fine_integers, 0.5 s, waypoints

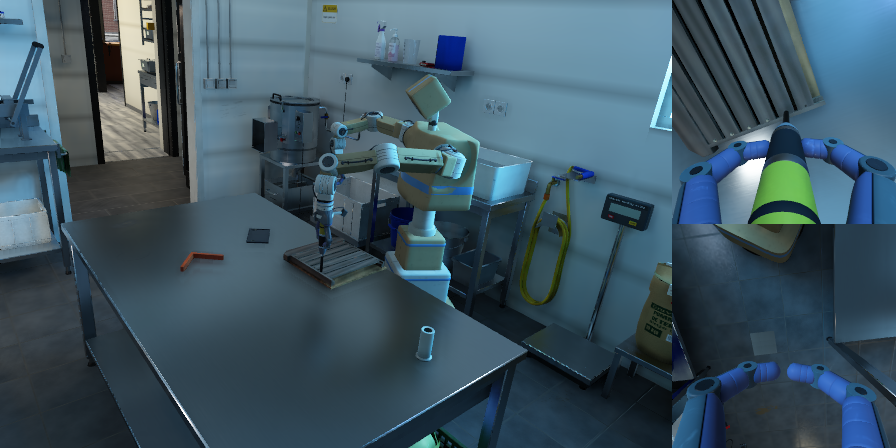R 340 -520 90, 1 1 -100, 94 35 1, 6, tips 0 -12 130, 0 11 130. L 515 381 145, -2 -3 -100, -23 97 -2, 25, tips 0 22 129, 0 -19 129. Base. Camera 756 2030 894, -16 -92 -37, -99 14 7
34022,-52015,9005,17884,25827,145,585,0,-1171,13003,0,1073,13028,51477,38058,14494,3649,-31014,381,2512,0,2227,12851,0,-1945,12890,0,0,0

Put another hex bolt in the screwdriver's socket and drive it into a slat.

34039,-52004,9004,17889,25830,121,571,0,-1147,12954,0,1098,13043,51404,38042,13483,3604,-30962,368,990,0,231,11829,0,1063,10974,3,-2,0
